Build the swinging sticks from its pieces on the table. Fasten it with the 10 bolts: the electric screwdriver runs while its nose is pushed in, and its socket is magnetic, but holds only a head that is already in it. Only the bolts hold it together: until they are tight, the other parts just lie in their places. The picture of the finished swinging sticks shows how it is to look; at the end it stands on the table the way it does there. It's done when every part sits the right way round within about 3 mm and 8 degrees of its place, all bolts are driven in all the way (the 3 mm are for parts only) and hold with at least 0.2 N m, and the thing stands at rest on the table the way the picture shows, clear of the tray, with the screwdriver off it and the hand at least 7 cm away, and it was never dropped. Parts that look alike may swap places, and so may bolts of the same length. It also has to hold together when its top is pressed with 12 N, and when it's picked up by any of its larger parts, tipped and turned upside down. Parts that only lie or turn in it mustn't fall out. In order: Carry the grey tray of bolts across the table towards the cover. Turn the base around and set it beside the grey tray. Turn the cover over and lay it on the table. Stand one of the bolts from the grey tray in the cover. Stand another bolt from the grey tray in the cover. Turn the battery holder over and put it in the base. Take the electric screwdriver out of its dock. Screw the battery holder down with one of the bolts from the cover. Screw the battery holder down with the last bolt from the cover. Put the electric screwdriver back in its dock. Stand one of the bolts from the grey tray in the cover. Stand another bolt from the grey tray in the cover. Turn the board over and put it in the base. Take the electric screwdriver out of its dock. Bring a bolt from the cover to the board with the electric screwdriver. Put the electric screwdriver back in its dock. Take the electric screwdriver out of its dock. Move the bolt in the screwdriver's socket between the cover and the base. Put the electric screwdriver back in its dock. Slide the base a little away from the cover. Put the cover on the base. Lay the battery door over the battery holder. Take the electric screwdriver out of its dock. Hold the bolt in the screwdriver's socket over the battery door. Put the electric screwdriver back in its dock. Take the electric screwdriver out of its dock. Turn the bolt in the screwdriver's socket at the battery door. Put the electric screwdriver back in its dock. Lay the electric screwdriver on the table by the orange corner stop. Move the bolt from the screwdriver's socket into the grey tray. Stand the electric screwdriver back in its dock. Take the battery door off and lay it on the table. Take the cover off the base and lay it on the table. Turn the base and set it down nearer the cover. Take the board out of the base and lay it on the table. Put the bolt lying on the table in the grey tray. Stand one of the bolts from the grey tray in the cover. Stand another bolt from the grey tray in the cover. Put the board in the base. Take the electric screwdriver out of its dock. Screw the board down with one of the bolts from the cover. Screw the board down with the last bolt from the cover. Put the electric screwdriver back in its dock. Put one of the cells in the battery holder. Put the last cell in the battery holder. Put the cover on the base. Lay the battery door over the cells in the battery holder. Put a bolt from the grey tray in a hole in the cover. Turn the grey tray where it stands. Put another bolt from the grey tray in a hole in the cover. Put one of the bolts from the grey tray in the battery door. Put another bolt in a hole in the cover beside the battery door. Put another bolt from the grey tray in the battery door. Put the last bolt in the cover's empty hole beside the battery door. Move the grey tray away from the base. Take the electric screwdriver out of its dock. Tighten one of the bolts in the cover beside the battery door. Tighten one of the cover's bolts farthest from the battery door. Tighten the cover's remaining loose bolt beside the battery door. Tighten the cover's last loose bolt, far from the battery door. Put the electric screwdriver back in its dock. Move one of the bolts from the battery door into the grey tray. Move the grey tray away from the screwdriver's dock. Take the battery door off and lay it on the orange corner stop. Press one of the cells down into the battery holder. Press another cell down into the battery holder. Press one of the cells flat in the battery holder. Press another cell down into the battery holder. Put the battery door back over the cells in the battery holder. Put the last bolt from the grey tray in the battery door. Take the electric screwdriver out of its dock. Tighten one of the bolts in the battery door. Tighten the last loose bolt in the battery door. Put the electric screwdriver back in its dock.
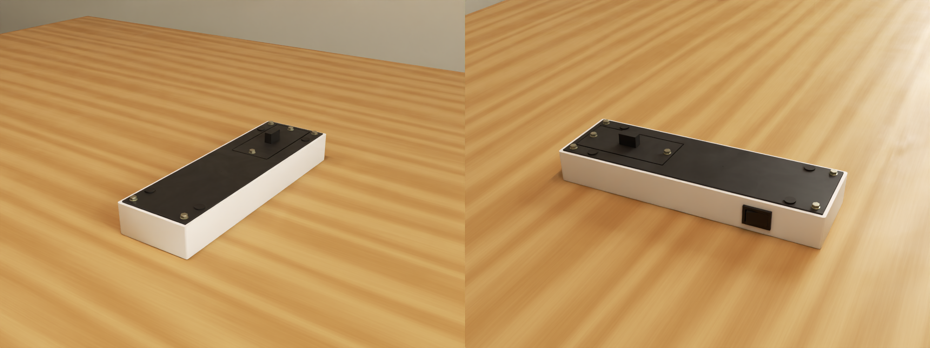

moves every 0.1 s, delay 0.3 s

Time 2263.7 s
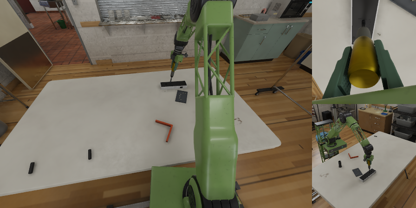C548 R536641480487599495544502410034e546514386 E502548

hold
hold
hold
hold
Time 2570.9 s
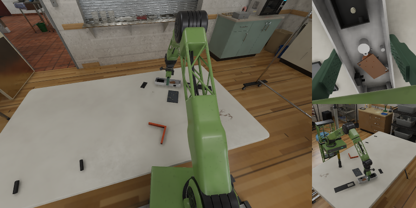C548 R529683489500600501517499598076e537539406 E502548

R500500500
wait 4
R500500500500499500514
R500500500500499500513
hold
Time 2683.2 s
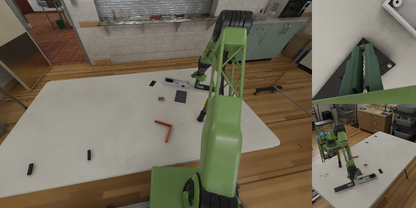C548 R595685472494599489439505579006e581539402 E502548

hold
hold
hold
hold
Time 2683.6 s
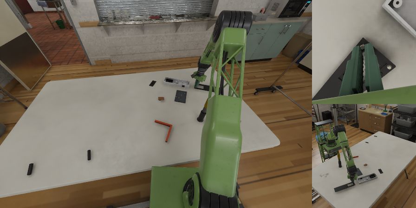C548 R595686472494599489439505579006e581539402 E502548

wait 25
R500498500
R500496500
R500495500
R500496500
hold
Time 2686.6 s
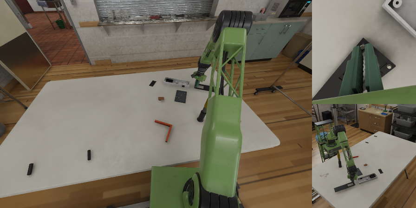C548 R595685472494599489439505579006e581539402 E502548

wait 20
R500499501
R499499502
R499500501
hold
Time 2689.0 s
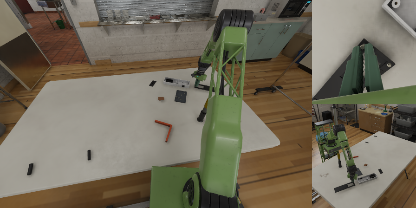C548 R595684472494599489439505579006e581538402 E502548

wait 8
R500501500
hold
hold
hold
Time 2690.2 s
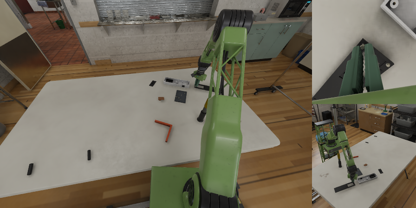C548 R594683472494599489439505579006e581538402 E502548

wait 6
R500501500
R500503500
R500503500
hold
hold
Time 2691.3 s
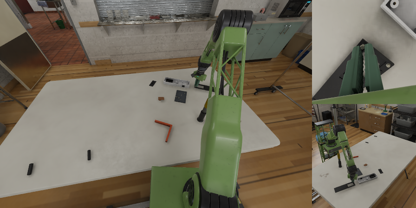C548 R594684472494599489439505579006e581538402 E502548

hold
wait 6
R501502500
hold
R500502500
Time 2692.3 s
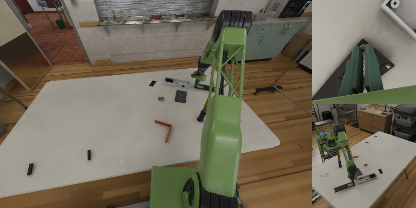C548 R594685472494599489439505579006e581539402 E502548

hold
hold
hold
hold
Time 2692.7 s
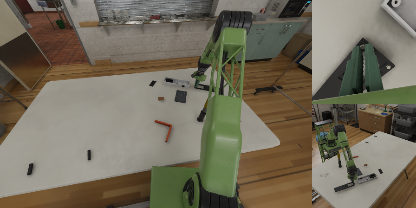C548 R595685472494599489439505579006e581539402 E502548

hold
hold
hold
hold
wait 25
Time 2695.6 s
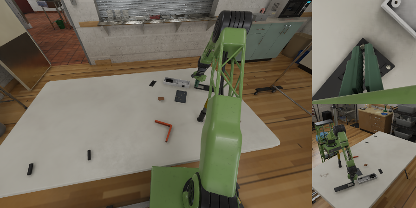C548 R595685472494599489439505579006e581539402 E502548

hold
R500499500
R500498500
R500497500
R500497500
R500497501
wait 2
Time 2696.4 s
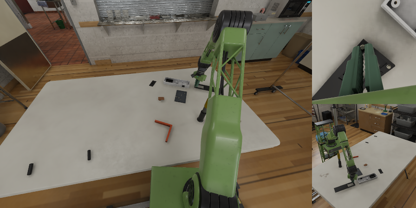C548 R595685472494599489439505579006e581539402 E502548

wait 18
R500500499
hold
R501500499
hold
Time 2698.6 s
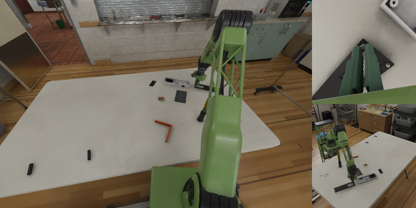C548 R595684473494599489439505579006e581538402 E502548

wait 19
R500499501
hold
hold
hold
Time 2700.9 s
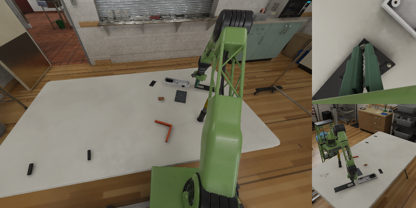C548 R595684472494599489439505579006e581538402 E502548

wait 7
R500501500
R500503501
R500504501
R499503500
hold
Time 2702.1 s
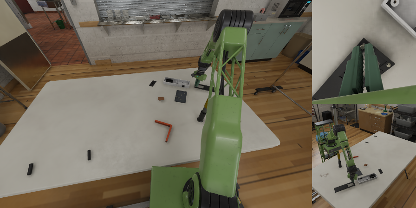C548 R595684473494599489439505579006e581538402 E502548

hold
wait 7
R500502499
hold
R500501499
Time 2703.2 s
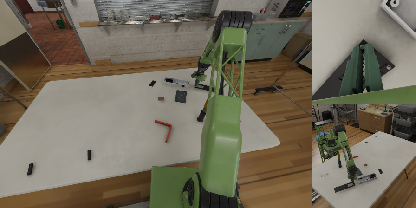C548 R595685473494599489439505579006e581539402 E502548

hold
hold
hold
hold
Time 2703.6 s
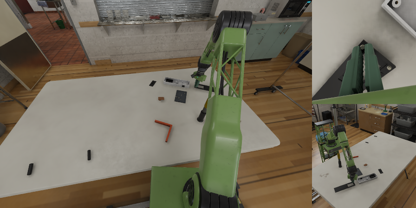C548 R595685472494599489439505579006e581539402 E502548

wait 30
R500500500500500500515
R500500500500500500505
hold
hold
